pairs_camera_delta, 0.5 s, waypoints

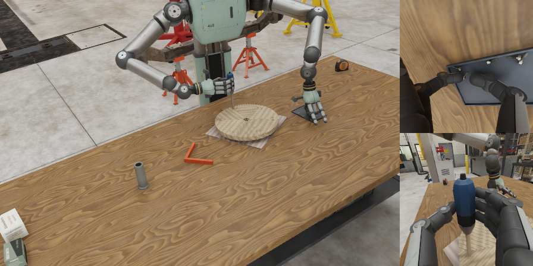R 147 -252 1941, 97 -22 15, 24 49 -84, 25, tips 0 -23 145, 23 20 147, 0 19 146, -23 19 146. L 551 -74 1937, 17 92 34, -16 -32 93, 8, tips 0 14 129, 23 -100 131, 0 -12 131, -23 -102 129. Base. Camera 1801, -11 -84 -53

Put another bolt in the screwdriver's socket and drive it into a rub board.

R: position x=-1 y=+5 z=+3 rotation rx=+0.3 ry=-0.2 rz=+0.4 grip=-15 thumb thumb_x=+0 thumb_y=+32 thumb_z=-15 index index_x=+0 index_y=-17 index_z=-7 middle middle_x=+0 middle_y=-19 middle_z=-7 ring ring_x=+0 ring_y=-20 ring_z=-8 | L: position x=+1 y=+1 z=+5 rotation rx=+1.7 ry=+0.2 rz=-0.7 grip=+1 thumb thumb_x=+0 thumb_y=+0 thumb_z=+0 index index_x=+0 index_y=-2 index_z=-2 middle middle_x=+0 middle_y=+0 middle_z=+0 ring ring_x=+0 ring_y=+0 ring_z=+0 | base forward=+0 left=+0 turn_left=+0.0
